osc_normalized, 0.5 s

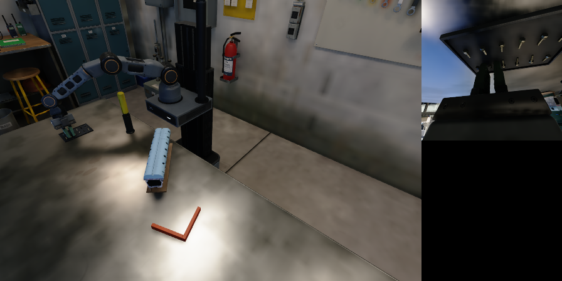R 633 -142 781, 2 33 -94, -100 4 0, 11. Base. Camera 835 1017 1476, -60 -51 -62, -66 75 2

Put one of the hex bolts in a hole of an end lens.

[0.000, 0.000, 0.000, 0.000, 0.000, 0.000, 0.99, 0.000, 0.000, 0.000]
